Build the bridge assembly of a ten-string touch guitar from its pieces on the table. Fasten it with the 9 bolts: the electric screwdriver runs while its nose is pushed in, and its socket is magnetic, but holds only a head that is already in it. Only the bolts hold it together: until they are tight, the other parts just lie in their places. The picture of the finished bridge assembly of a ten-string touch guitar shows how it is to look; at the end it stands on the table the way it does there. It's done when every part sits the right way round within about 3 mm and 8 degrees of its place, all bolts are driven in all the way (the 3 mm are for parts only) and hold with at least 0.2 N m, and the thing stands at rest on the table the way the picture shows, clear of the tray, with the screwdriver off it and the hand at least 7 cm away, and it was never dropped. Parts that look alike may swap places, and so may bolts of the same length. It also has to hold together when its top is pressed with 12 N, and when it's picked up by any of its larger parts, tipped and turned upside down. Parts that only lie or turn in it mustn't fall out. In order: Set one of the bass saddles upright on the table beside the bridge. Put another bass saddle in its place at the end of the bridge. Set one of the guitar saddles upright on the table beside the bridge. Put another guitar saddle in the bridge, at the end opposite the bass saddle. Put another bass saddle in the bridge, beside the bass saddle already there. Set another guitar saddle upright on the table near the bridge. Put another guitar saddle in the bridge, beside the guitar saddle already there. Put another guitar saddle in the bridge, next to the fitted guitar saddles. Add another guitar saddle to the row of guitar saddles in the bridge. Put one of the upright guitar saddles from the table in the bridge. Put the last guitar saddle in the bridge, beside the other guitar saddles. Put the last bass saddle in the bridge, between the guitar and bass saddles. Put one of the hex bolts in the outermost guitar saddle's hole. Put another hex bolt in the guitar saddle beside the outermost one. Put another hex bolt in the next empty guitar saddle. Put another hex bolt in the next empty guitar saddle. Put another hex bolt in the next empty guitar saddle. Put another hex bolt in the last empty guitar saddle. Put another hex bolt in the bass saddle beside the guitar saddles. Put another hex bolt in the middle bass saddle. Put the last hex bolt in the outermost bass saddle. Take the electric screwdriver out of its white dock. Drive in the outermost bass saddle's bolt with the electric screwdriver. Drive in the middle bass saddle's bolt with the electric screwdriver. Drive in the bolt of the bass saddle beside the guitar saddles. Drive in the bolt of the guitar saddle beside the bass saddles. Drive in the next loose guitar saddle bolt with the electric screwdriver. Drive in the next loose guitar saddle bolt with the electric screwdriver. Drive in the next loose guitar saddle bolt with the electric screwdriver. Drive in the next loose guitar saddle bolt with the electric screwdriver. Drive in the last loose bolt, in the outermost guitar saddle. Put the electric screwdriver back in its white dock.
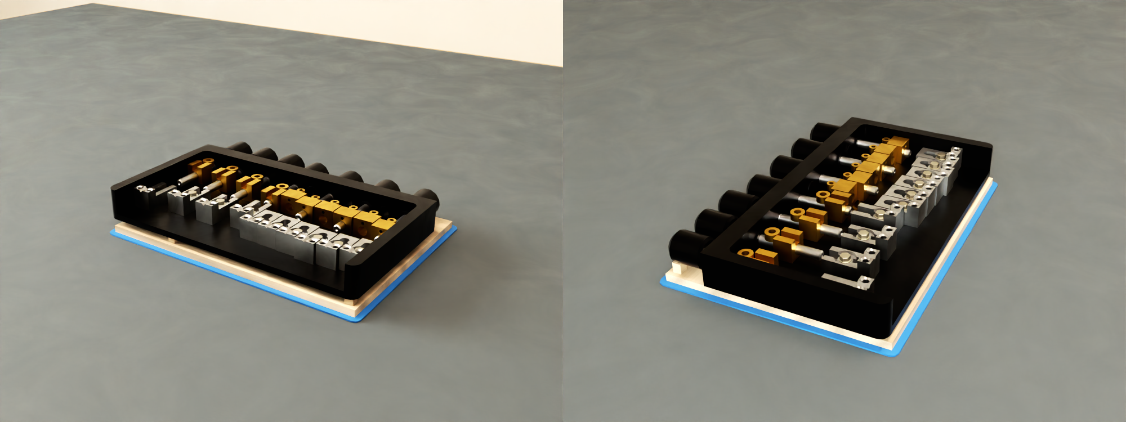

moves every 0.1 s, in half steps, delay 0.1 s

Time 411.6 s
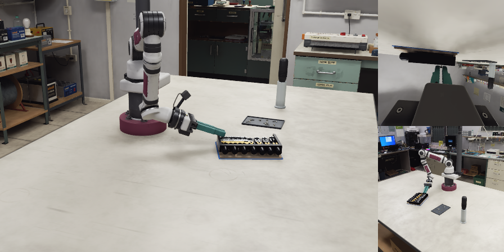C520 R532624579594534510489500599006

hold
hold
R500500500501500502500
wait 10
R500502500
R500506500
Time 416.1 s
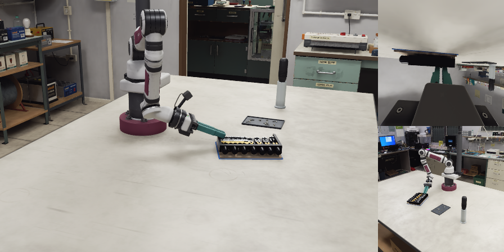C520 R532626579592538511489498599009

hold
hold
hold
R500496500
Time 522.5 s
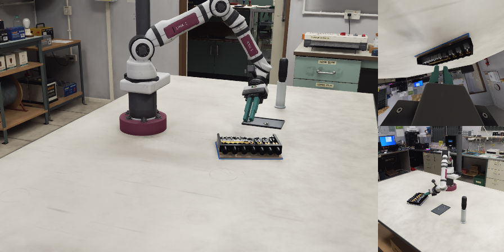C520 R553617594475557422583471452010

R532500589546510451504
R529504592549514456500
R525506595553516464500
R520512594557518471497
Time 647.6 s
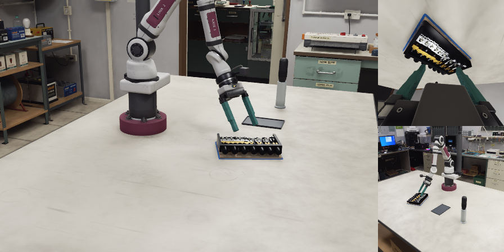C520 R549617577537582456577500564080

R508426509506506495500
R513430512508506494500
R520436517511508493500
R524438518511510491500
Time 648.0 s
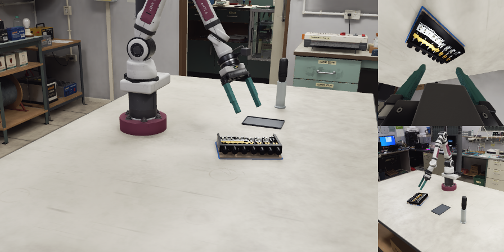C520 R551601579538583458579494561080

R531440528516512488500
R540440539521516485497
R552442549526520485500
R560444556530522484495
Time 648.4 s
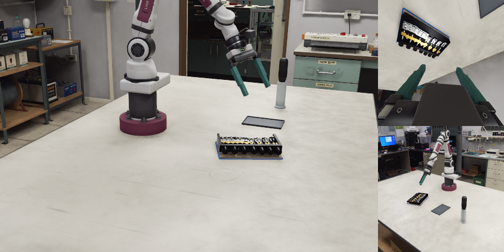C520 R559588585542584465584479550077

R562454563532524483500
R563462569534524483500
R562470573536524486500
R560476577537524488496
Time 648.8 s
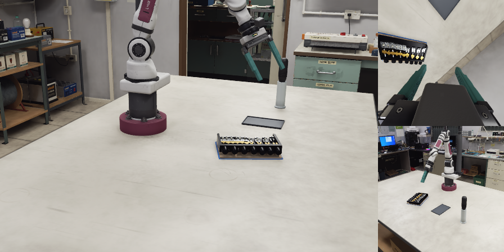C520 R572578599546585477587460527075

R557482582536524490500
R553486587536524492500
R549490588535524494500
R544494589537524496500
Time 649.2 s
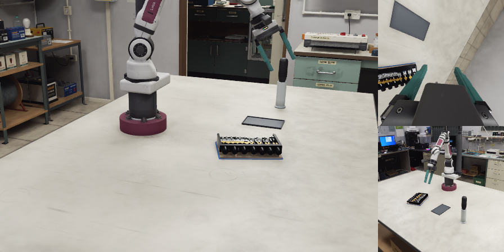C520 R584574617549587490587451499071

R541496592535522500500
R537498593533522502503
R532500593533524502500
R528500594534524504500
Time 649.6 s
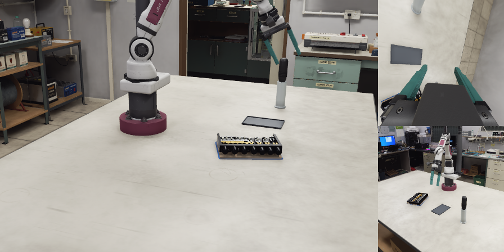C520 R592573637548588503585455473072

R523502597533524508496
R518508599531524509500
R514512600531524509500
R512512600530524511500
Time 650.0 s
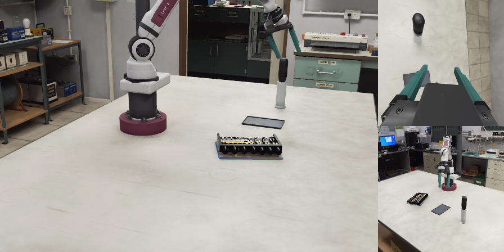C520 R597573658544588515580468449070

R506514596528522513500
R501516592527522514500
R495518584525522514500
R493520573521520513500
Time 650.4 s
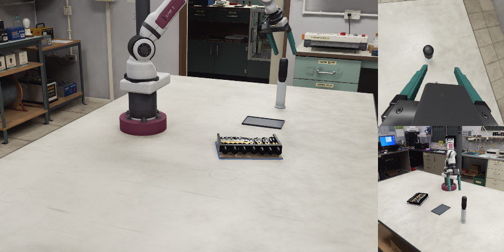C520 R598575678539589525572488432070

R490524553515516511500
R491530537510510507500
R494524519507506504500
hold
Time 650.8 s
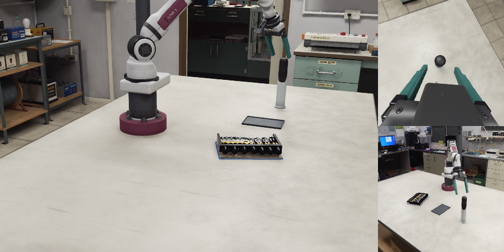C520 R596580689536588530565499424070

hold
R500500500
hold
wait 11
R503508503
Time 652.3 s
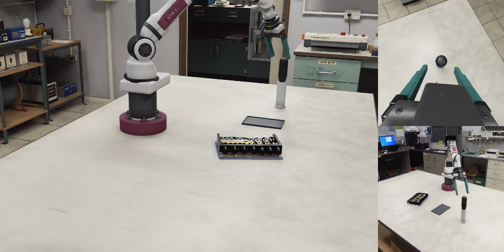C520 R596581689536588531565500424070

R515534511
R528572523
R534596527
R528588523
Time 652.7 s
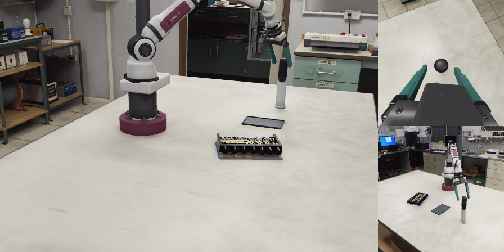C520 R600592692535588531565501424070

R517554513
R506520506
hold
hold
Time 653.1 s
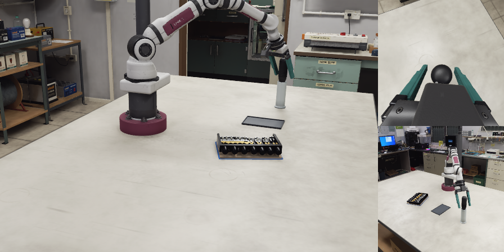C520 R603601695536588531565501424070

hold
R500500500500500500460
R500500500500500500460
R500500500500500500460
R500500500500500500460
R500500500500500500460
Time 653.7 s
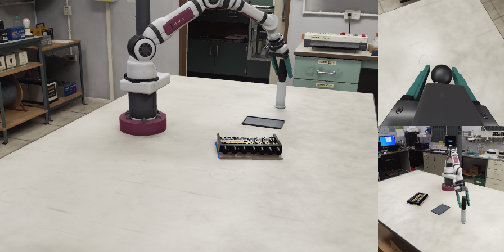C520 R603601695536588531565500424049

R500500500500500500464
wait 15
R501488498
R501472498
R498444499
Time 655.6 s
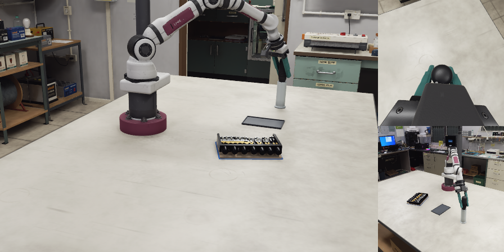C520 R603601695536588531565501424036

R498424501
R501408502
R501400502
R504402493498498499500
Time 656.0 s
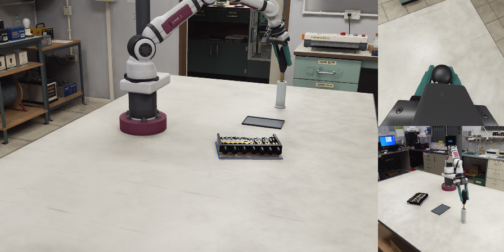C520 R603586695536588531564500424036

R506410479498496501500
R511430451495492503500
R513456422493486502500
R510474405493484504500
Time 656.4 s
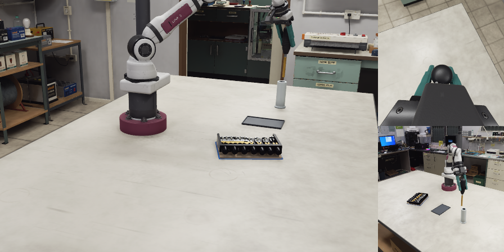C520 R604568689534589529567499425036

R505482399493486504500
R499488399493486504500
R493492400494486505500
R490496397494486505500
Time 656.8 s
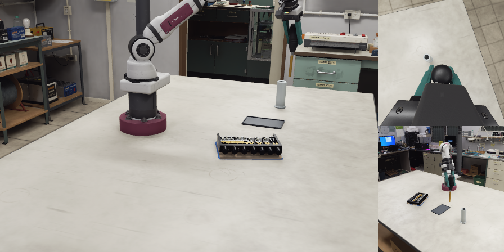C520 R605564669528592529575498433036

R488498396494486505500
R483498399496484505500
R478496401497484503500
R473498402497486503500
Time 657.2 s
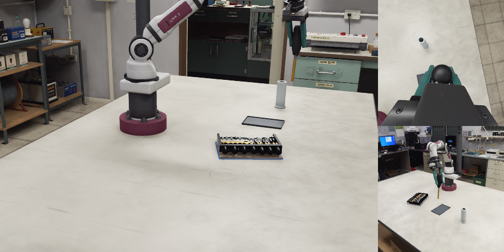C520 R602564647522593529581499442036

R467502402499486504500
R462504403501484504500
R458504404501484504500
R455504407501484502500
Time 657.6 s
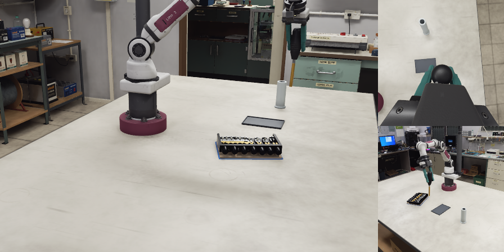C520 R596564627517594531587500451036

R453508406504484501500
R450512410504484501500
R446514415504484499500
R445520421504482499500
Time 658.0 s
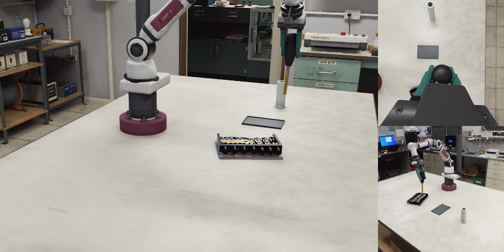C520 R586566607512593535592502462036

R444528422506482500500
R443540424507482498500
R444552431507484496500
R454560446507486496500
